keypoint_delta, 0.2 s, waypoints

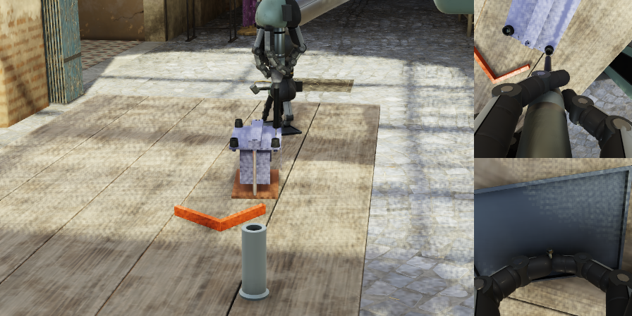R 126 564 2166, -1 100 3, -30 -3 95, 0, tips 0 -9 129, 23 92 138, 0 5 130, -23 92 138. L 85 286 1572, 3 100 -1, 95 -2 32, 24, tips 0 15 144, 23 6 143, 0 -26 148, -23 6 143. Camera 568, 0 29 96, 100 1 0

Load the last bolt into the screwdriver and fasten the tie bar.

R500501500501500499501500499t500505497i500492504m500492495r500493504 L500499500486501496514500505t500482491i500503498m500526491r500502499
